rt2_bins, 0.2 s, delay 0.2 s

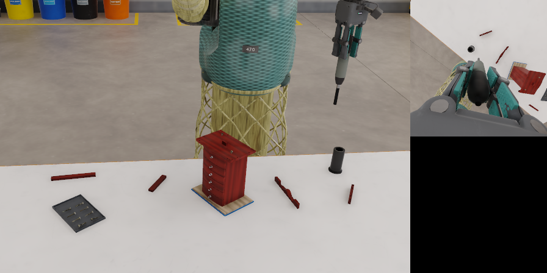R 512 266 448, 0 0 -100, 58 -82 0, 30. Base. Camera 1823 -93 854, -87 -4 -49, -6 100 3

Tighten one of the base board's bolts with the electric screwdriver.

0 133 119 126 127 128 86 209 128 128 128
